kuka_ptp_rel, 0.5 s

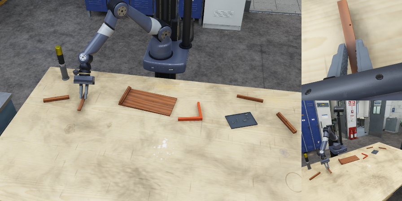R joints 47 55 76 58 36 -95, 556 -368 43, 64 4 -77, 6 -100 0, 17. Torso joints 430. Base. Camera 1842 306 1256, -73 -16 -67, -19 98 -2

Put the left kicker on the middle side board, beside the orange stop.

PTP_REL {A1 -5.80, A2 -9.13, A3 1.03, A4 -35.74, A5 6.98, A6 40.45}
GRIP(0.5)
